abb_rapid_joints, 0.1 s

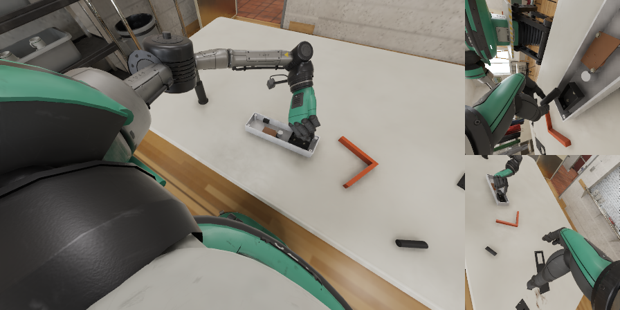R joints 21 66 30 109 95 -103 -22, 405 -408 317, 0 0 -100, 76 65 0, 96, tips 15 -12 123, 21 102 125, 4 106 125, -13 106 121, -28 104 102. L joints 84 32 -90 71 -46 86 21, 477 41 78, 5 -67 -74, 100 7 1, 4, tips 14 -33 124, 16 -60 124, 6 -45 63, -10 -43 56, -22 -42 51. Torso joints 221. Base. Head 35 54. Camera 122 42 493, 35 34 -87, 57 -82 -9
T_ROB_R: MoveAbsJ [20.7,66.1,30.0,108.7,94.7,-102.8,-22.0], vmax, fine, tool0;
T_ROB_R: g_MoveTo 96.0;
T_ROB_R: Set_thumb [15.0,-12.2,123.0];
T_ROB_R: Set_index [20.8,102.0,125.4];
T_ROB_R: Set_middle [4.3,106.5,124.9];
T_ROB_R: Set_ring [-12.9,106.4,121.5];
T_ROB_R: Set_little [-27.7,104.5,102.1];
T_ROB_L: MoveAbsJ [83.5,31.8,-90.4,70.6,-46.1,85.9,21.1], vmax, fine, tool0;
T_ROB_L: g_MoveTo 3.9;
T_ROB_L: Set_thumb [14.4,-33.3,123.6];
T_ROB_L: Set_index [15.7,-59.7,124.3];
T_ROB_L: Set_middle [6.5,-44.8,63.0];
T_ROB_L: Set_ring [-10.1,-43.0,55.8];
T_ROB_L: Set_little [-21.9,-42.0,50.8];
Set_torso [221.2];
Set_base [0.0,0.0,0.0];
Set_head [35.3,54.0];

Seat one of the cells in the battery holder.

T_ROB_R: Set_thumb [14.9,-12.4,123.3];
T_ROB_R: Set_index [21.4,105.1,124.6];
T_ROB_R: Set_middle [4.3,106.7,124.9];
T_ROB_R: Set_ring [-12.9,106.5,121.4];
T_ROB_R: Set_little [-27.6,104.7,102.1];
T_ROB_L: MoveAbsJ [83.7,31.5,-90.7,70.5,-46.5,85.9,21.5], vmax, fine, tool0;
T_ROB_L: g_MoveTo 0.0;
T_ROB_L: Set_thumb [15.4,-45.0,119.8];
T_ROB_L: Set_index [16.9,-49.2,120.6];
T_ROB_L: Set_middle [6.4,-44.8,63.0];
T_ROB_L: Set_ring [-10.7,-42.5,56.3];
T_ROB_L: Set_little [-21.3,-41.1,51.4];
Set_head [35.2,54.0];
